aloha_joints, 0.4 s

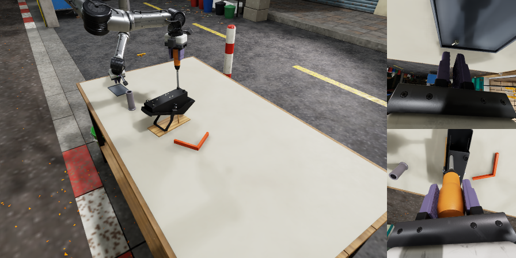R joints 61 13 -79 76 62 -86 -30, 550 -22 350, 0 0 -100, 100 2 0, 37. L joints -15 15 -62 80 12 -87 32, -17 103 40, -46 26 -85, -49 -87 0, 10. Torso joints 636. Base. Camera 1166 -1004 788, -37 70 -61, 88 47 0
[-0.256, 0.263, -1.087, 1.399, 0.205, -1.522, 0.556, 0.11, 1.061, 0.234, -1.379, 1.326, 1.077, -1.502, -0.527, 0.39, 0.636, 0.000, 0.000, 0.000]

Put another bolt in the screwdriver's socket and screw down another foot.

[-0.242, 0.242, -1.080, 1.323, 0.211, -1.471, 0.542, 0.11, 1.058, 0.234, -1.379, 1.322, 1.075, -1.497, -0.531, 0.00, 0.636, 0.000, 0.000, 0.000]
